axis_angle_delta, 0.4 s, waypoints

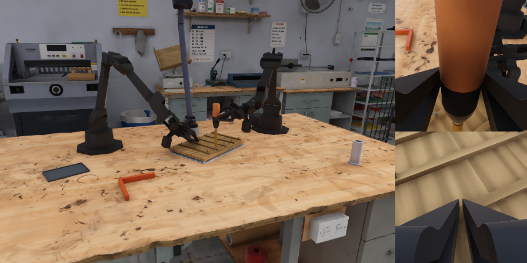R 234 -48 803, -10 73 -67, 99 13 0, 3. L 324 9 927, -11 -94 -32, -99 12 -1, 30. Camera 1417 -471 1230, -90 33 -29, 34 94 1

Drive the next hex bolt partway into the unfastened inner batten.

right position: 0.0 0.0 0.0
left position: 0.0 0.0 0.0; gripper: 2.0
